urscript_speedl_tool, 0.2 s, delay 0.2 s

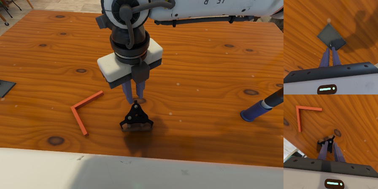R -22 332 209, -1 100 2, 84 -1 55, 25. L -644 414 359, -1 98 19, -74 12 -66, 12. Base. Head 4 57. Camera 453, 0 84 55, 100 0 0

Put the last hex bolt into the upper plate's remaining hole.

speedl(in_tool([0.000, 0.000, 0.000, 0.00, 0.00, 0.00]), a=5) # right
rq_move(206) # right
speedl(in_tool([0.001, 0.001, 0.033, 0.00, 0.00, 0.00]), a=5) # left
rq_move(232) # left
set_base([0.000, 0.000, 0.00])
set_head([0.00, 0.00])
